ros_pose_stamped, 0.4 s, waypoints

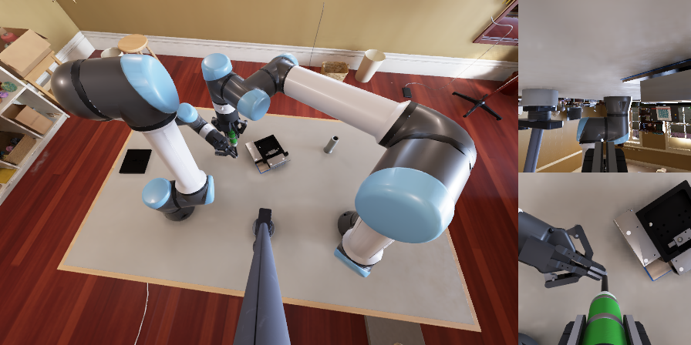R 320 169 276, 2 0 -100, 0 -100 -1, 31. L 332 190 93, -48 -83 -30, 87 -50 0, 2. Camera -100 7 842, 42 5 -91, 12 -99 0
right_pose: {position: {x: 0.3196, y: 0.1685, z: 0.2760}, orientation: {x: -1.000, y: 0.001, z: -0.012, w: 0.003}}
right_gripper: {position: 0.0310}
left_pose: {position: {x: 0.3316, y: 0.1903, z: 0.0930}, orientation: {x: 0.698, y: 0.402, z: -0.512, w: 0.298}}
left_gripper: {position: 0.0020}

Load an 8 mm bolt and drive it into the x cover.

right_pose: {position: {x: 0.3198, y: 0.1676, z: 0.2703}, orientation: {x: -1.000, y: 0.001, z: -0.012, w: 0.002}}
right_gripper: {position: 0.0003}
left_pose: {position: {x: 0.3315, y: 0.1903, z: 0.0943}, orientation: {x: 0.697, y: 0.401, z: -0.514, w: 0.299}}
left_gripper: {position: 0.0006}
